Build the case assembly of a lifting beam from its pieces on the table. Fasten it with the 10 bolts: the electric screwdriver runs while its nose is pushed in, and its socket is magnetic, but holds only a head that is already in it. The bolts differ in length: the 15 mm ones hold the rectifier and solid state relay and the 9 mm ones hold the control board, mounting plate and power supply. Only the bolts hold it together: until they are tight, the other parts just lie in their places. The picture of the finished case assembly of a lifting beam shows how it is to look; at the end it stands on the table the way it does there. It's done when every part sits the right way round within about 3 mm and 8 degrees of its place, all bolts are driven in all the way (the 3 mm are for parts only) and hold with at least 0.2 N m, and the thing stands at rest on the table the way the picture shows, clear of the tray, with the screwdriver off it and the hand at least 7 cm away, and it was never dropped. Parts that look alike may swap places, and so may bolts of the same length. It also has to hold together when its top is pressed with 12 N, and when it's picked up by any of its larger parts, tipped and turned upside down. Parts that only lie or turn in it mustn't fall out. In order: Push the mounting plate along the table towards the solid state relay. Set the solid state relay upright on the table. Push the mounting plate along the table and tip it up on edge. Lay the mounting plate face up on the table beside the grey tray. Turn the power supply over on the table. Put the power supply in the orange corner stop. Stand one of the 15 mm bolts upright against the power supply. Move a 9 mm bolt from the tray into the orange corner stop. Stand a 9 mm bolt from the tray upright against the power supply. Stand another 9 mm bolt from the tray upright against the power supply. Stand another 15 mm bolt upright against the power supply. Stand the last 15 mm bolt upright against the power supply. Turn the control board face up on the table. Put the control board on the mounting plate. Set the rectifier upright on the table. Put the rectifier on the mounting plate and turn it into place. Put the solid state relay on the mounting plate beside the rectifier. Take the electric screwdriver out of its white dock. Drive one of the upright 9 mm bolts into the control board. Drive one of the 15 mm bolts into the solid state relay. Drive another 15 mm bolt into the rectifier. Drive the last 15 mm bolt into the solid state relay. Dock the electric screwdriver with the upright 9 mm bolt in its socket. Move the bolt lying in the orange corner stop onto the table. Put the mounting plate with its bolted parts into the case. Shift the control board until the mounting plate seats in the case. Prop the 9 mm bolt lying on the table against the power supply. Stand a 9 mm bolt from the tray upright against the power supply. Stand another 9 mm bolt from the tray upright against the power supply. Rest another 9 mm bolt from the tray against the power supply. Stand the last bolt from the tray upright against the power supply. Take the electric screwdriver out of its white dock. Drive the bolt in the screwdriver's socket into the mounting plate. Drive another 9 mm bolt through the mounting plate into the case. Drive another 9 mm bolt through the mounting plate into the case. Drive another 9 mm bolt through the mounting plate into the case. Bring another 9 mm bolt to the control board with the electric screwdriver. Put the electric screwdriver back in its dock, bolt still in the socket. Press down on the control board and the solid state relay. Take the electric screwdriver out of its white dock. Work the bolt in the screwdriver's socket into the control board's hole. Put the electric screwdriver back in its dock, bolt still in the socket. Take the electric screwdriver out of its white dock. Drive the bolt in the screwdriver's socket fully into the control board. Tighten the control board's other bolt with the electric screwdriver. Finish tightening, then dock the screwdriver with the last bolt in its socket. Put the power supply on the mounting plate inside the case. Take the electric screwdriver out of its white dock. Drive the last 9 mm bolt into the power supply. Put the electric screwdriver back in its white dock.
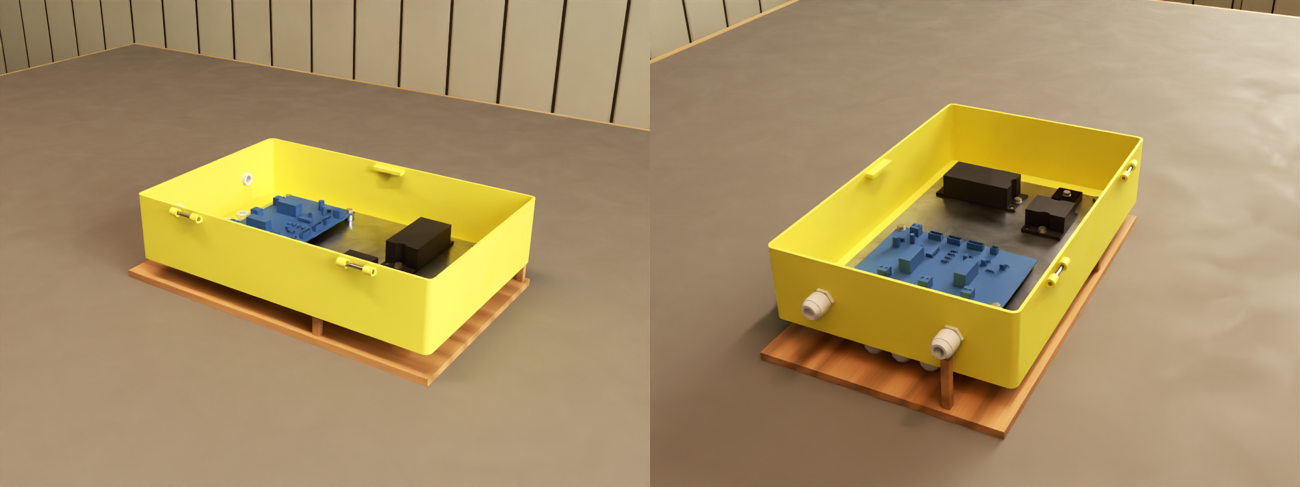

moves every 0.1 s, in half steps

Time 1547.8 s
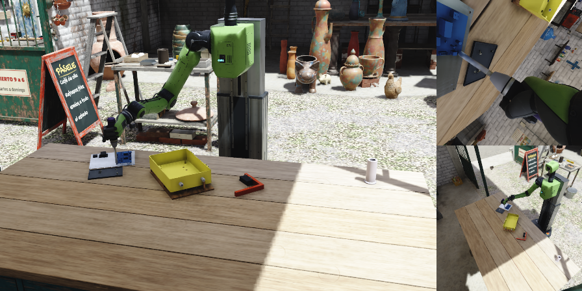C521 R363665718406516469534525409000t536564603i520535572m505534572r491530567e428652821

hold
hold
Rt497510493
hold
